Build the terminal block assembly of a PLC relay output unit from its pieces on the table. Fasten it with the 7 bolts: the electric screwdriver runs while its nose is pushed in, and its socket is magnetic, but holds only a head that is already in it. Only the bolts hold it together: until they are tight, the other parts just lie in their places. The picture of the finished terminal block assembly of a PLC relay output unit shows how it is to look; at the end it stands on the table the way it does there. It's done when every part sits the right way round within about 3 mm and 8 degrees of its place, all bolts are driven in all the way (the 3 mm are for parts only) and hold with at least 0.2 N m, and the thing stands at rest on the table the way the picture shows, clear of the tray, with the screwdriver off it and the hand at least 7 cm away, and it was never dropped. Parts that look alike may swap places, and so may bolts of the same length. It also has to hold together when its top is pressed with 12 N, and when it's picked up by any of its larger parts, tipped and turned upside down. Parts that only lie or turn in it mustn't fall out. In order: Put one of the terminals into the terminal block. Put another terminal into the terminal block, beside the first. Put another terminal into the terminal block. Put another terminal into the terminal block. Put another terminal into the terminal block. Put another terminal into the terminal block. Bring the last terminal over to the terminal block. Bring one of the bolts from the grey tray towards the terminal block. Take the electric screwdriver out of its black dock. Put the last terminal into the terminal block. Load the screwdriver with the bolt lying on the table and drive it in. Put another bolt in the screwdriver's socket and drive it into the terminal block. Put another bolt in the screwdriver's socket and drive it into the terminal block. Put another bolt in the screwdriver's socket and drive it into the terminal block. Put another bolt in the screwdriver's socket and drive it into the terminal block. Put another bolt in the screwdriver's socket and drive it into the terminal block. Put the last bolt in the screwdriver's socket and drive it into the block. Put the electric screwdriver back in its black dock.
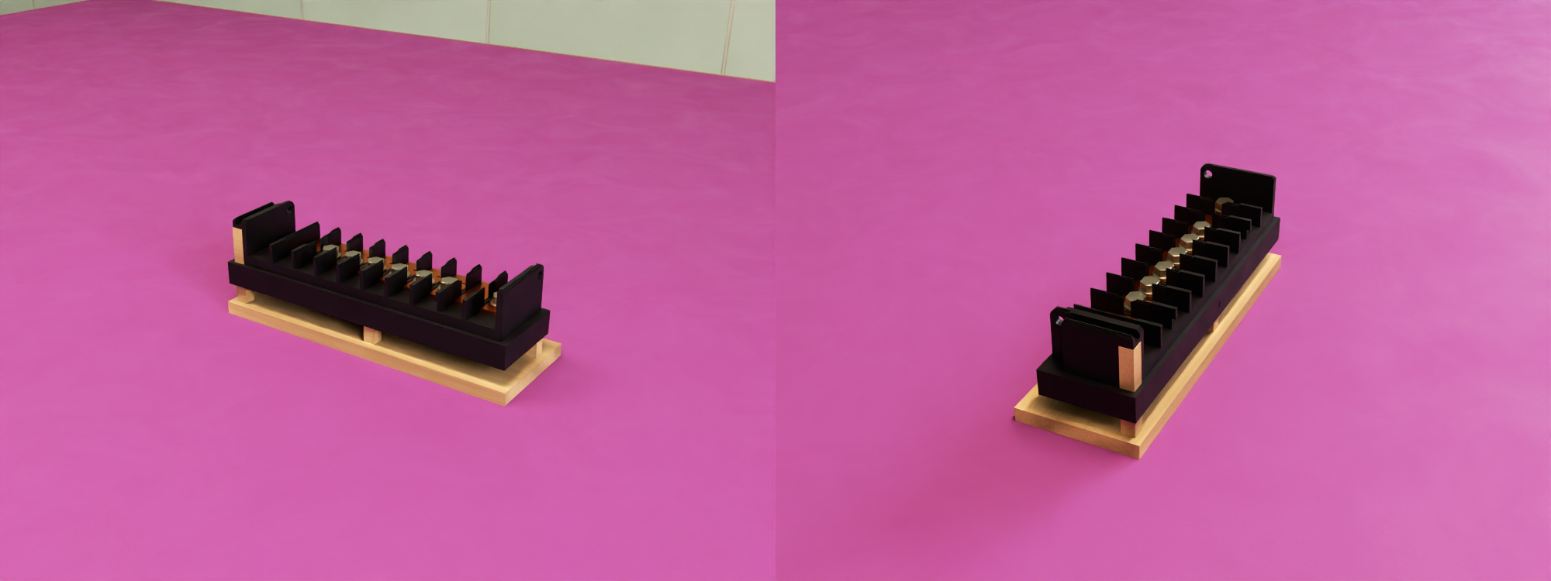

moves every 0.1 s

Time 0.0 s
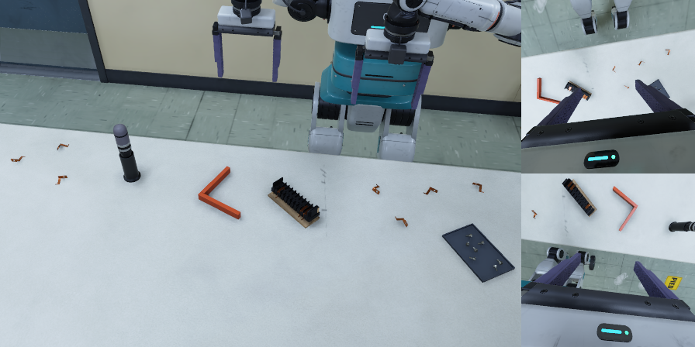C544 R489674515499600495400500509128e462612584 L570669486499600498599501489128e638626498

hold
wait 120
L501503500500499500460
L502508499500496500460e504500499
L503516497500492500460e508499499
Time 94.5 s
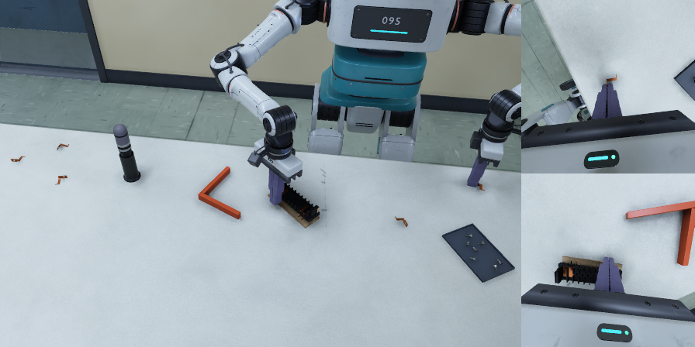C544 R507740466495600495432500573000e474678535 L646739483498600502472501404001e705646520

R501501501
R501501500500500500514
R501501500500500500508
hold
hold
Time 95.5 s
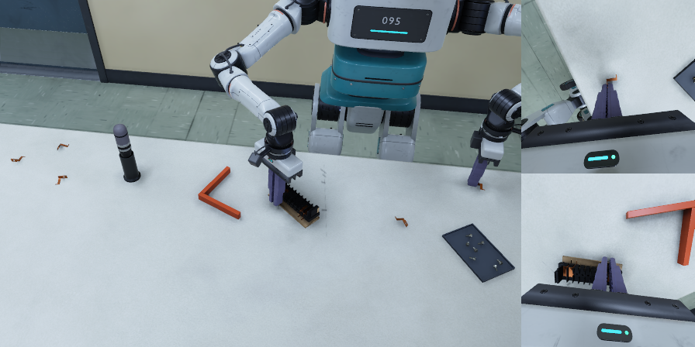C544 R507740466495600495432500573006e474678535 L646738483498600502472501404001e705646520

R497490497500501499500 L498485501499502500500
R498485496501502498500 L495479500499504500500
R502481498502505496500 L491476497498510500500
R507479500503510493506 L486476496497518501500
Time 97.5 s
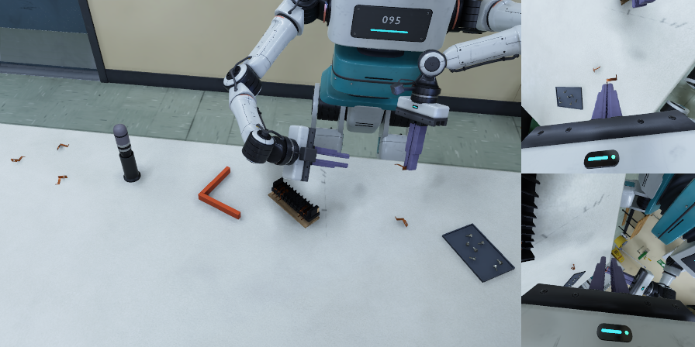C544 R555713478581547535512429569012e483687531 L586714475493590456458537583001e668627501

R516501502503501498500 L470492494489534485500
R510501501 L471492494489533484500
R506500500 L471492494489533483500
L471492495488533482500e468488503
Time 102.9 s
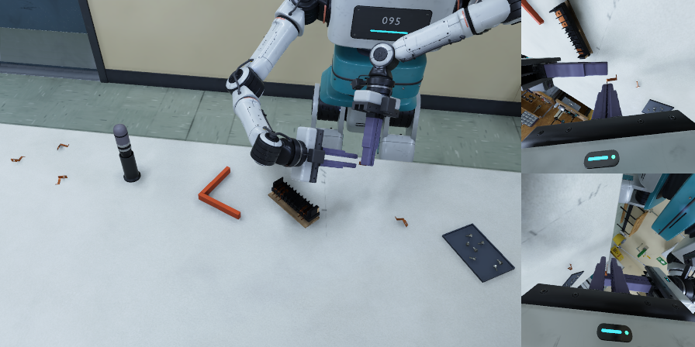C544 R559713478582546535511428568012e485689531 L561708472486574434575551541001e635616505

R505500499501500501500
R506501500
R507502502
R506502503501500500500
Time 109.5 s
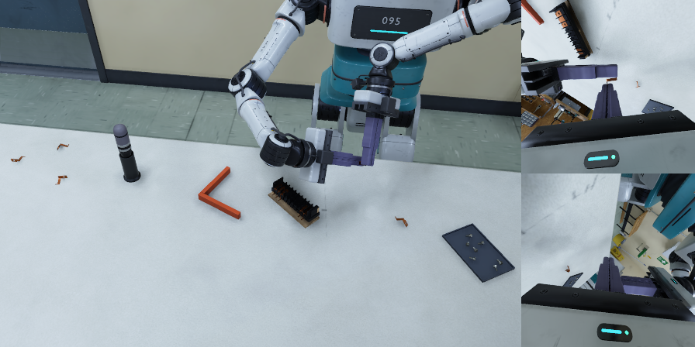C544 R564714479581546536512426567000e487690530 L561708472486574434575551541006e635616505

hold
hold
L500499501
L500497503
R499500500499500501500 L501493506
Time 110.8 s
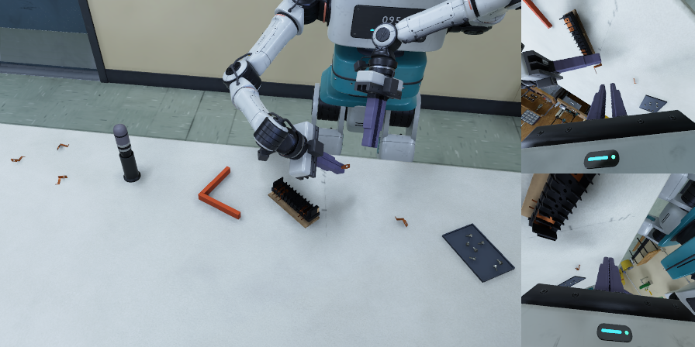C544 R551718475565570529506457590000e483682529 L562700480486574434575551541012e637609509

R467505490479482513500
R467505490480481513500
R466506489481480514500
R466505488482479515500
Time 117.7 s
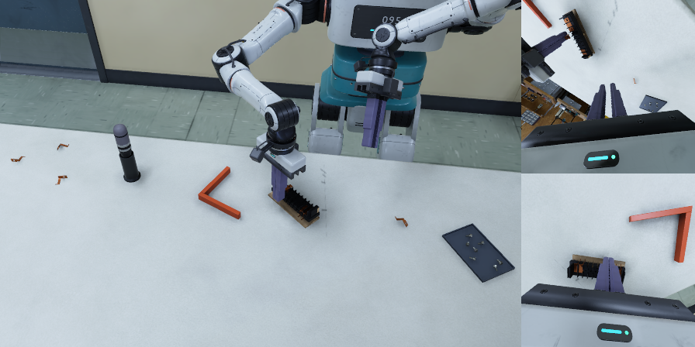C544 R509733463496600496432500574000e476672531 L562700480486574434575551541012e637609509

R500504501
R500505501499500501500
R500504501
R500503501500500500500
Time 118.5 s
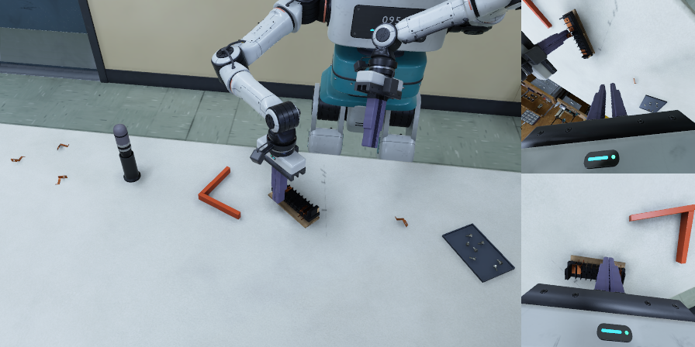C544 R509736464495600496432500574000e475673532 L562700480486574434575551541012e637609509

R502502499
R502503499
R501504500
R499504501
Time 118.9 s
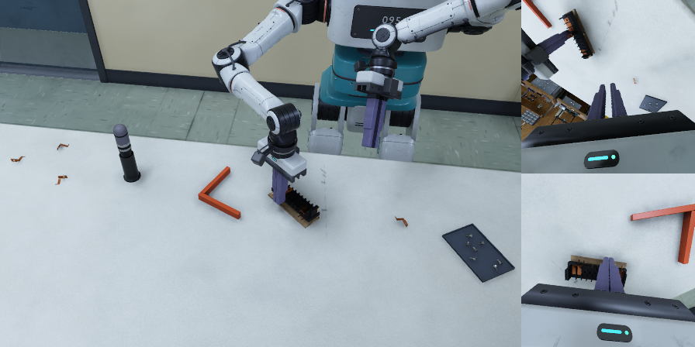C544 R510737463495600496432500574000e476674532 L562700480486574434575551541012e637609509

R499505500
R500506500
R500505500
hold
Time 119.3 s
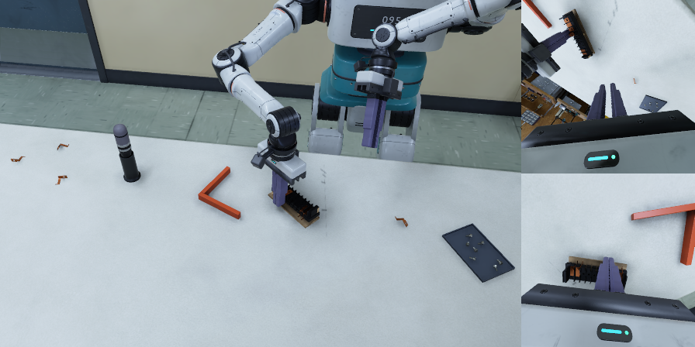C544 R510739464495600496432500574000e476675532 L562700480486574434575551541012e637609509

R499501501
R500501500
R501501500
R501502500
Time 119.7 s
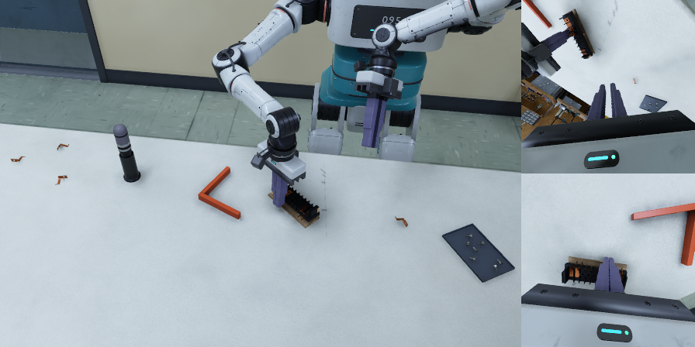C544 R510740464495600496432500574000e476675532 L562700480486574434575551541012e637609509

R500502501
R500502501
R501502501
hold
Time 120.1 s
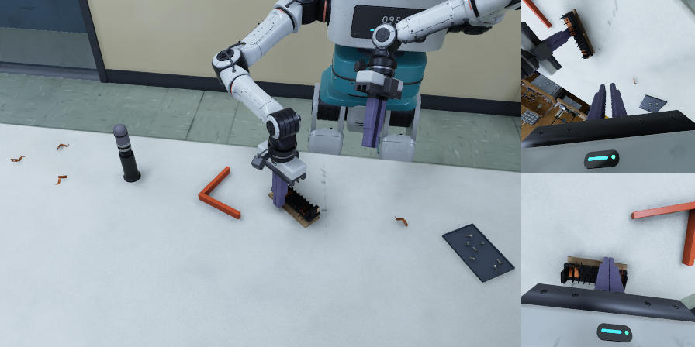C544 R510741464495600496432500574000e476675532 L562700480486574434575551541012e637609509

hold
hold
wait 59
R500500500500500500514
R500500500500500500508
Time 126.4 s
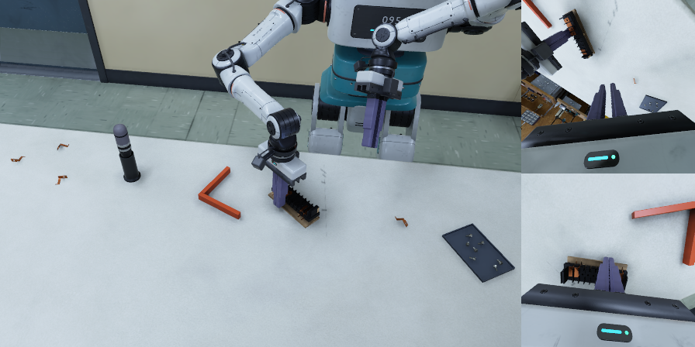C544 R510741464495600496432500574000e476676532 L562700480486574434575551541012e637609509

hold
hold
L500499500
R499498499 L500496500
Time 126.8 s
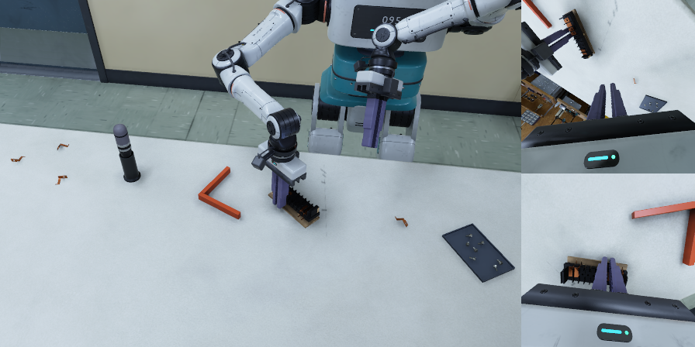C544 R510741464495600496432500574006e476676532 L562700480486574434575551541012e637609509

R497495497 L500491500
R496489496 L500484500
R494482497 L500478499
R493475497 L500476499
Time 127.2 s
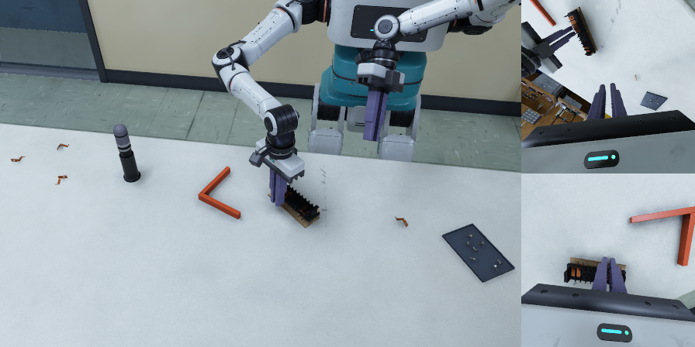C544 R508736463495600496432500574006e475673532 L562693479486574434575551541012e640607511

R493471496 L500477499
R496473497 L500482499
R498478499 L500489500
R499488500 L500495500
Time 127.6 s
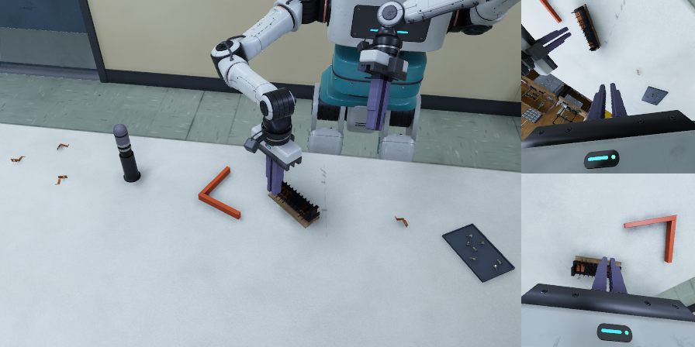C544 R506724462495600496432500574006e475668530 L562685479486574434575551541012e643604512

hold
hold
hold
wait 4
R499500501 L499500500 B500500496
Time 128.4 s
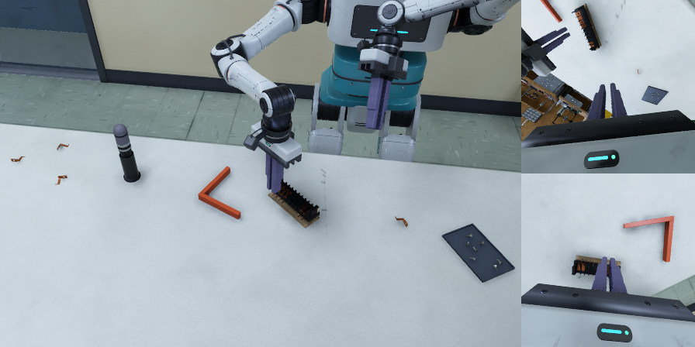C544 R506723462495600496432500574006e475668530 L562685479486574434575551541012e643604513

R495500504500501500500 L496500501500501500500 B500500488
R490500507500503499500 L491500502500502500500 B500500480
R487500509500503499500 L487500503500503500500 B500500473
R486500511500503500500 L487500504500503500500 B500500466
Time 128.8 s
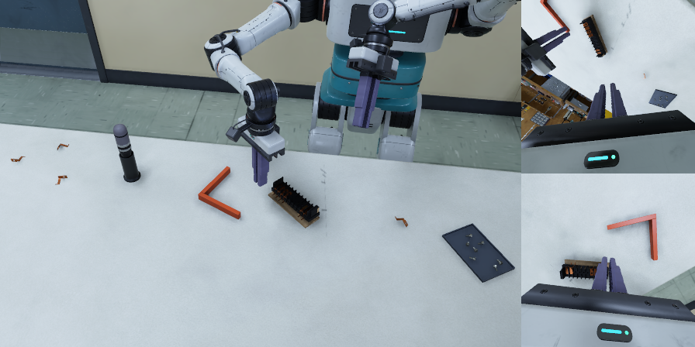C544 R495723469495600496439500579006e469668540 L553685482481574435579551535012e636605509

R487500511500503500500 L488500505500503500500e492499504 B500500459
R488500511501503500500 L488499505500503500500 B500500452
R488500511501503500500 L488499505500504500500 B500500446
R489500511500503500500 L489500505500503500500 B500500441
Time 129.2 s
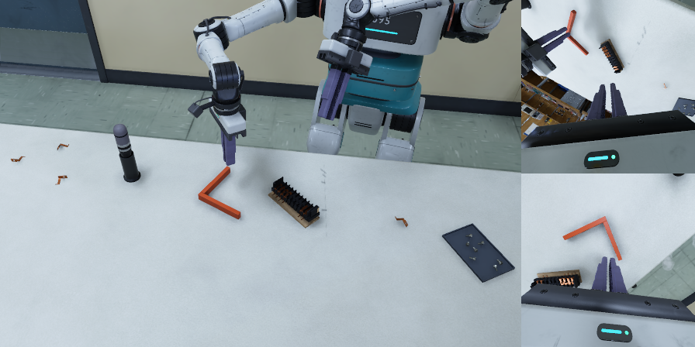C544 R473723490494600498455499590006e460668563 L533685491468574440584551519012e621605505

R491500511500503500500 L491500505500502500500 B500500436
R493500511 L492500506500503500500 B500500432
R494500510500502500500 L493500505 B500500428
R495500509500502500500 L494500505500502500500 B500500424
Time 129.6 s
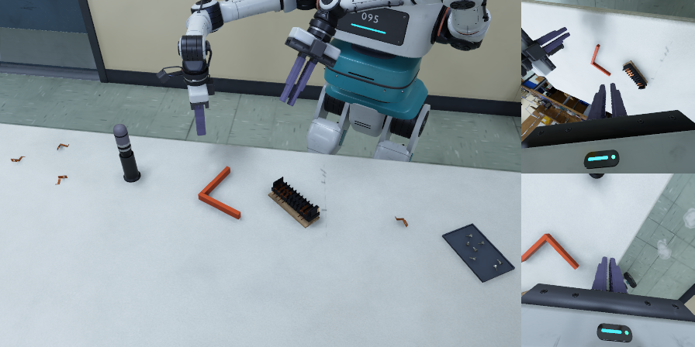C544 R452723521494600499479500598006e456668596 L510685507455574450586551498012e599605501

R496500508500502500500 L495500505500502500500 B500500421
R497500507 L496500505 B500500420
R499500505 L497500504500501501500 B500500419
R499499503500501500500 B500500419
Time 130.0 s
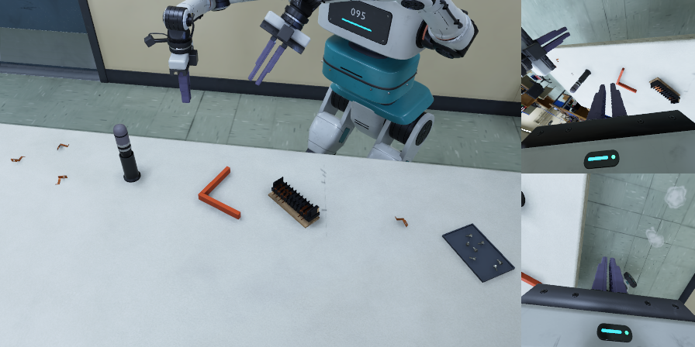C544 R438724560494600500505500600006e461668632 L490685532443574464582551475012e576606502

R500499502 L500500501500501500500 B500500419
R500500500 L500500500 B500500421
R500500498 L500500499500500500500 B500500423
R500500497501499499500 L501500497 B500500425
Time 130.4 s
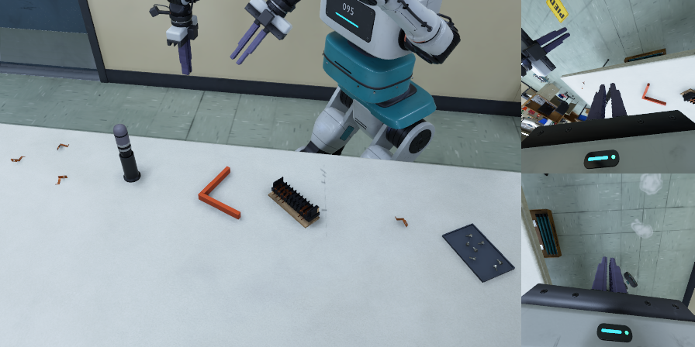C544 R435723598494600502531500595006e475668662 L478685558436574479573551455012e554606508

R500500496 L502500496500499500500 B500500428
R499500494500499500500 L501500496 B500500432
R499500492500498501500 L501500494500498500500 B500500436
R498500490500498500500 L501500492 B500500441
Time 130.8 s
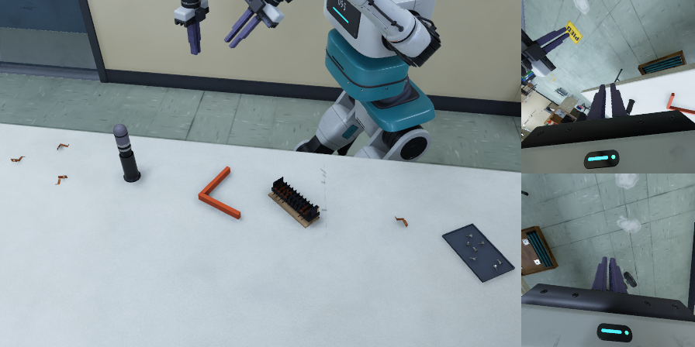C544 R440723628495600503548500588006e492668683 L474685580433574492563551442012e538606516

R497500488500498500500 L501499491500498500500 B500500447
R496500487500498500500 L501499490500497500500 B500500454
R496500487500497500500 L501500489500497500500 B500500461
R495500486500497500500 L500501488500497500500 B500500467
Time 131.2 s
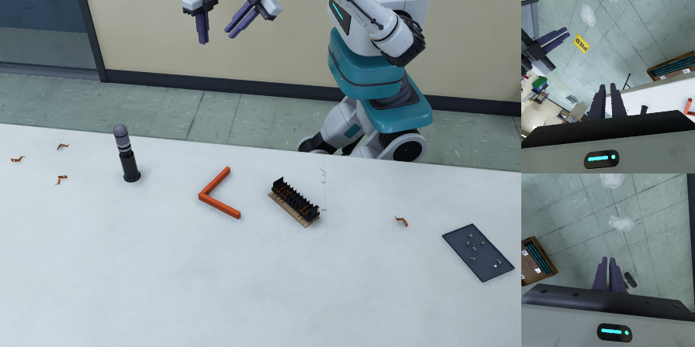C544 R445723644495600503558500582006e503668692 L474685593433574499557551435012e528605522

R494500485501497500500 L500500487500497500500 B500500474
R494500484500497500500 L500500487500497500500 B500500482
R494500484500497500500 L500500487500497500500 B500500490
R494500483500497500500 L500500487500497500500 B501500496
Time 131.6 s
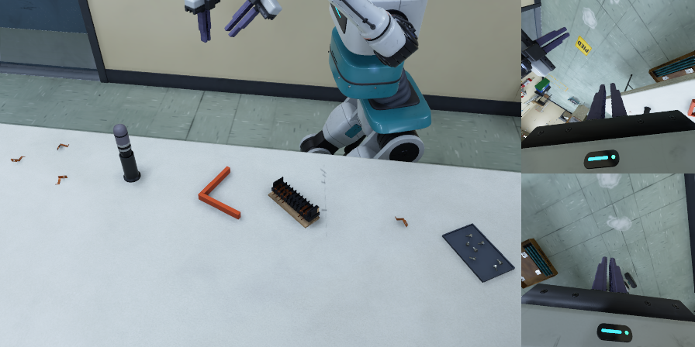C544 R446723646496600504559500581006e506668691 L474685594433574500556551434012e524605523

R494500485500497500500 L499500487500497500500 B506500499
R495500489 L499500490500498500500 B515500500
R497501494500499500500 L499501495500499500500 B526500500
R498501497500499500500 L499501498500499500500 B535500500
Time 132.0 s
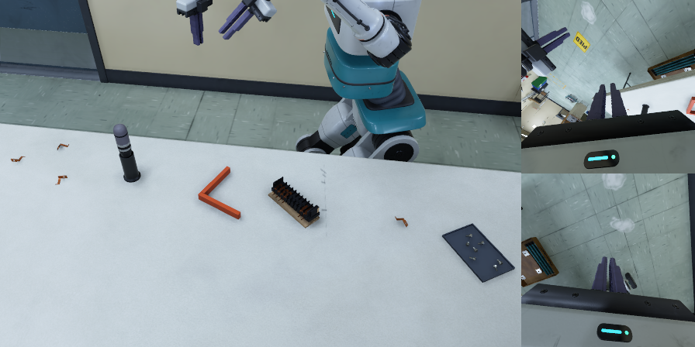C544 R438723641495600503556500583006e497668686 L468685590432574498557551436012e519605519

B543500500
B550500500
B556500499
B560500499
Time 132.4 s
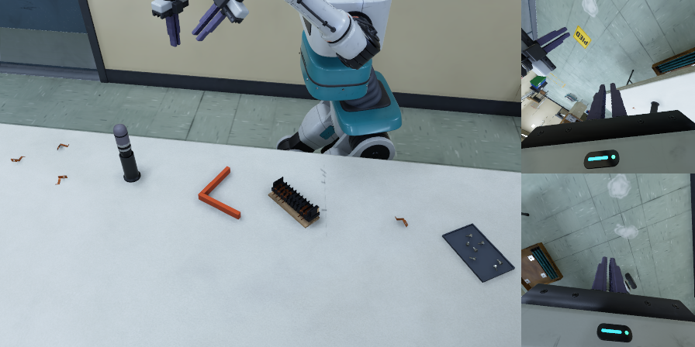C544 R416723639495600503556500583006e475668684 L446685588432573498558551436012e497604518

B564500500
B566500500
B566500499
B566500499
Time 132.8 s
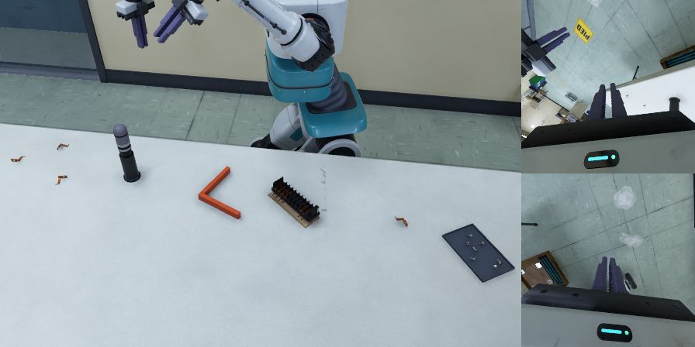C544 R390723636495600503556500583006e446668682 L421685585432574498558551436012e468604515

B564500500
B560500500
B554500500
B548500499
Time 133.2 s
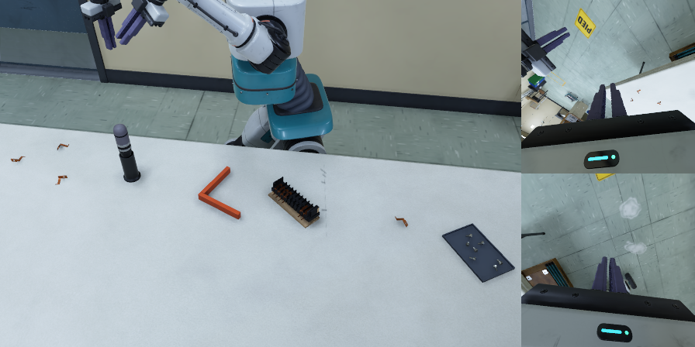C544 R360723634496600503556500583006e419668679 L390685583432574498558551436012e441604512

B542500499
B534500500
B524500500
B515500500
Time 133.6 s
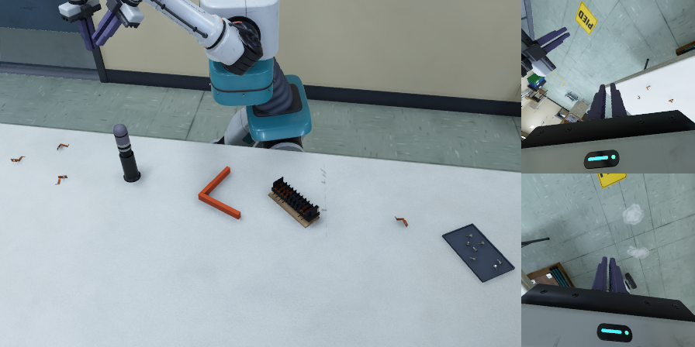C544 R344724632496600503556499583006e404668678 L374685581433574498558551436012e425604511

L501499500
R500500498 L500499498 B501500505
R498499494500499501500 L501499495500499500500 B499500512
R496500488500497500500 L500500490500498500500e504496497 B500500521
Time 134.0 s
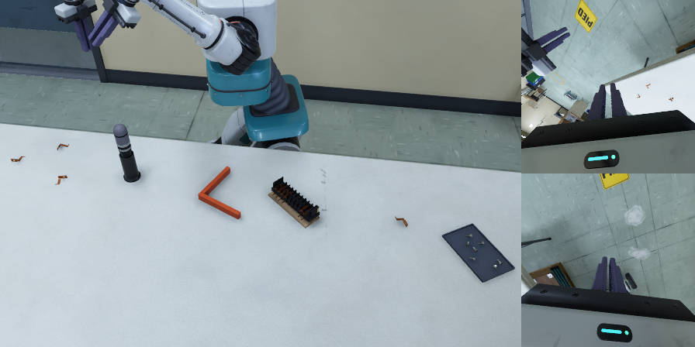C544 R342723629495600503554500584006e401668675 L373685579432574497559551437012e425604509

R494500484500497500500 L500501487500497500500 B500500530
R494500481500497500500 L502500486500496500500 B501500538
R496500481501496500500 L503500485500496500500 B501500545
R497500482500496500500 L502500486500497500500 B500500551
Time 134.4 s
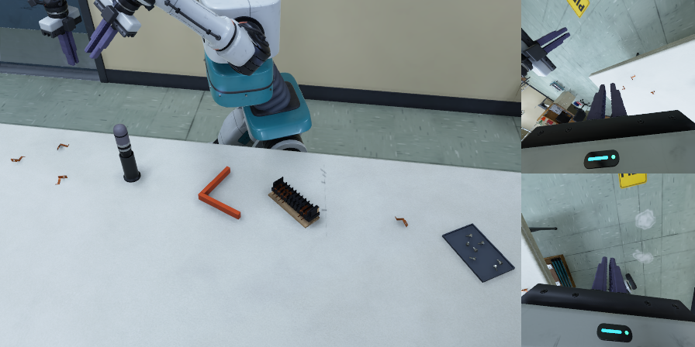C544 R337723608495600503542500591006e388667658 L375685563433574487567551446012e436603500

R498500483500497501500 L503500487500497500500 B500500558
R499499484500497501500 L504499488500497500500 B500500564
R499500485500497500500 L504500489500497500500 B500500569
R500500487500498500500 L504501490500497500500 B500500573
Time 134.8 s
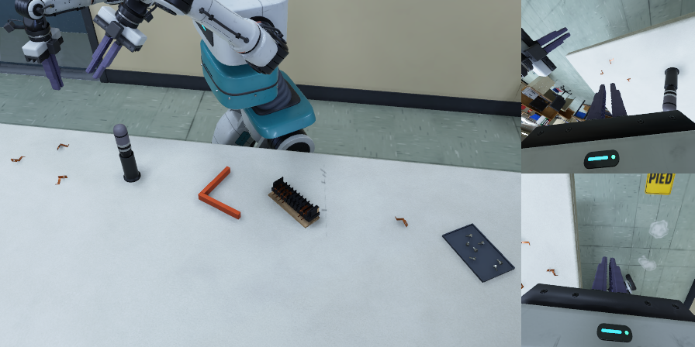C544 R335723567495600502516499599006e375666630 L384685533439574470579551466012e455603488

R501500489500498501500 L504500492500497500500 B500500576
R501500491500498501500 L503500494 B500500578
R502500493 L503500496 B500500579
R501500496499499500500 L502500498500499500500 B500500580
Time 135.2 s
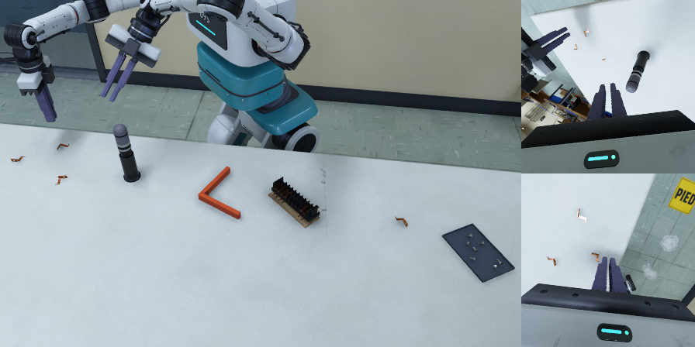C544 R344723527494600500490499599006e367666598 L400685507449574455585551488012e480603482

R501500498 L501500499 B500500579
R500500499500500500500 B500500578
R499500501 L499500501 B500500575
R498499504500501500500 L498500502500501499500 B500500572
